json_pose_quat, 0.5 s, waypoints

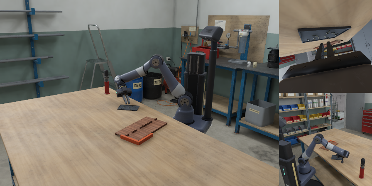R 321 -358 43, 54 64 -54, -76 65 0, 12. Base. Camera 1806 550 660, -84 -46 -30, -48 88 0
{"arm": {"position": [0.321, -0.358, 0.043], "rotation": [0.435, -0.368, 0.797, 0.202], "gripper": 0.012}, "base": [0.000, 0.000, 0.000]}

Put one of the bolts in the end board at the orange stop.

{"arm": {"position": [0.327, -0.345, 0.020], "rotation": [0.429, -0.380, 0.794, 0.205]}}
